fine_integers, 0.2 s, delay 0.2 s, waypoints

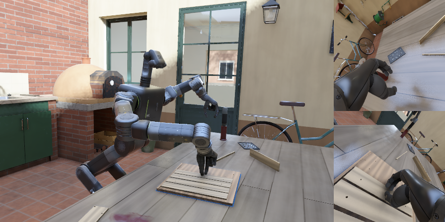R 545 -296 787, 1 3 -100, -8 100 3, 9, tips 16 37 120, 23 63 124, 6 60 123, -10 43 56, -22 42 51. L 398 253 953, -1 0 -100, -87 -50 1, 39, tips 15 -20 124, 24 -74 126, 6 -74 126, -10 -40 66, -22 -39 60. Base. Camera 868 -1288 1198, -45 88 -14, 89 46 3
54454,-29559,78730,-1292,31249,445,913,1581,3746,12045,2291,6318,12386,573,6000,12272,-986,4266,5621,-2184,4231,5051,39759,25310,95308,27153,-15729,-160,3942,1524,-1965,12444,2383,-7415,12571,646,-7399,12552,-961,-4041,6591,-2152,-3915,5963,0,0,0

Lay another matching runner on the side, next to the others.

54276,-29651,78730,-1468,31239,332,2810,1532,2362,12491,2379,6720,12552,641,6810,12488,-986,4066,6620,-2084,3931,5951,39724,25268,95346,27160,-15730,-131,4032,1486,-1902,12480,2385,-7428,12574,641,-7375,12456,-962,-3989,6657,-2165,-3972,5899,0,19,-1
